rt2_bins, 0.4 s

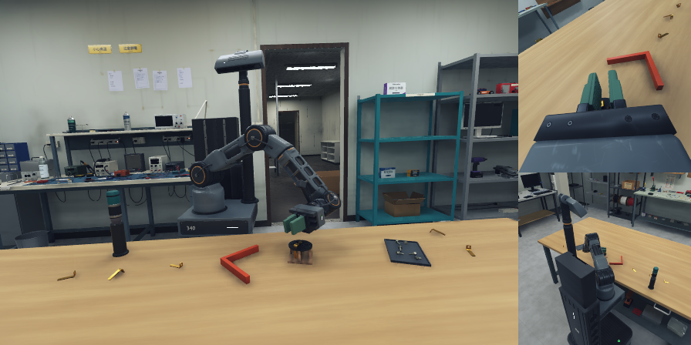R 424 344 99, 72 -68 -14, -69 -72 -5, 16. Base. Camera 1129 316 369, -99 -8 -15, -8 100 -4

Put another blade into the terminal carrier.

0 133 80 127 162 111 83 178 128 128 128
